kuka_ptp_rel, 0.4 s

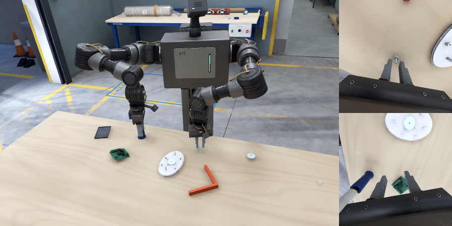R joints 111 37 -115 127 -70 6 -100, 431 -251 152, 0 0 -100, 99 12 0, 48. L joints 91 2 -113 110 -66 -3 24, 383 31 33, -7 -1 -100, 13 -99 0, 20. Torso joints 687. Base. Camera 1415 72 865, -84 -15 -52, -13 99 -7

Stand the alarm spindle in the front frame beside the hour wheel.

R: PTP_REL {A1 0.01, A2 0.03, A3 0.00, A4 0.05, A5 0.00, A6 -0.02, A7 0.02}
L: PTP_REL {A1 0.19, A2 -0.97, A3 -0.85, A4 0.96, A5 -0.72, A6 -3.41, A7 1.04}
L: GRIP(0.0)
